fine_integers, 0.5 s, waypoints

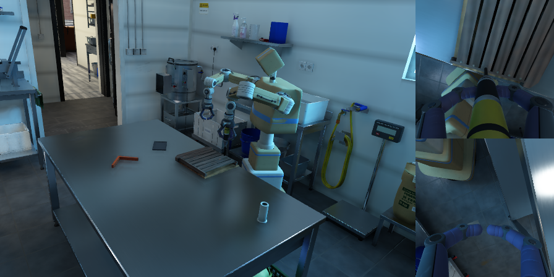R 401 -333 122, 1 0 -100, 100 9 1, 6, tips 0 -12 130, 0 11 130. L 339 163 154, 0 1 -100, 79 -62 0, 23, tips 0 22 130, 0 -18 130. Base. Camera 769 1984 894, -15 -92 -37, -99 14 7
40059,-33273,12190,21131,23207,102,582,0,-1162,12953,0,1080,13032,33871,16292,15359,-28193,-13751,-122,2284,0,2172,12971,0,-1772,12955,0,0,0

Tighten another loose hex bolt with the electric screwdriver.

40051,-33276,12190,21130,23207,109,591,0,-1178,12965,0,1067,13045,34010,16321,15401,-28187,-13753,-114,808,0,266,11939,0,1123,10665,-11,22,0
